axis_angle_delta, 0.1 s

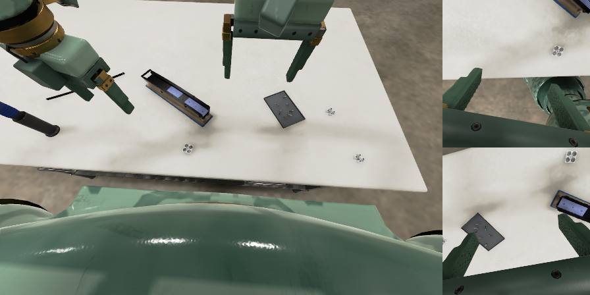R 408 -53 272, 0 0 -100, 0 100 0, 110. L 353 256 231, 0 0 -100, -26 -97 0, 91. Base. Camera 167 4 482, 36 2 -93, 7 -100 0

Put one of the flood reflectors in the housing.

left position: -0.1 -2.6 -3.5; rotation: 0.00 0.00 -1.00 19.0; gripper: 8.2
base: 0.0 0.0 0.0
